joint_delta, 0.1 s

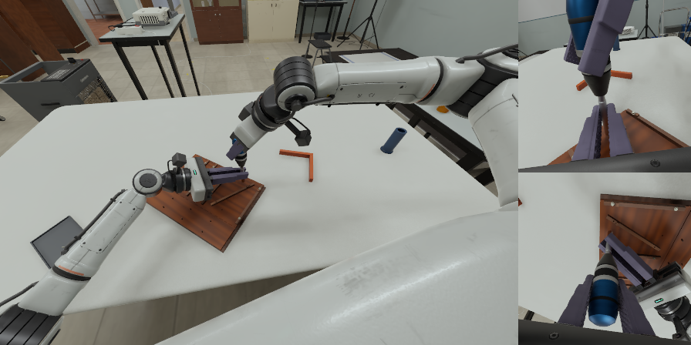R joints 96 47 -93 119 -108 62 -138, 505 -90 159, 45 32 -83, -59 81 0, 37. L joints 38 21 -49 85 95 -49 120, 496 -99 65, 10 -93 -34, -99 -10 -1, 11. Torso joints 291. Base. Head -20 50. Camera 142 -26 495, 60 -22 -77, -34 -94 0

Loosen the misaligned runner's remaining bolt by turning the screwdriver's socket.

R500501503489524496462490 L493506497517483518522489 B500500500
